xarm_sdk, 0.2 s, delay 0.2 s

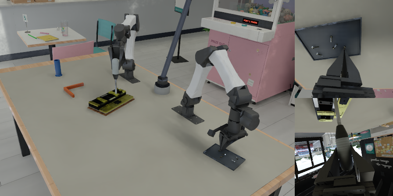R 296 -57 199, 61 62 -49, -71 70 0, 37. L 153 616 15, 0 0 -100, -21 -98 0, 2. Camera 965 1171 723, -52 -72 -45, -82 58 3
right.set_servo_cartesian([295.6, -57.2, 198.7, 179.4, 60.6, -134.9])
right.set_gripper_position(420)
left.set_servo_cartesian([153.1, 615.6, 15.3, 179.8, 0.1, -12.1])
left.set_gripper_position(20)

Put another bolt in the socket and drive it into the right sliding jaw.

right.set_servo_cartesian([295.2, -57.7, 202.0, 179.4, 60.8, -134.9])
right.set_gripper_position(307)
left.set_servo_cartesian([156.1, 612.9, 30.9, 179.1, -0.3, -12.6])
left.set_gripper_position(0)
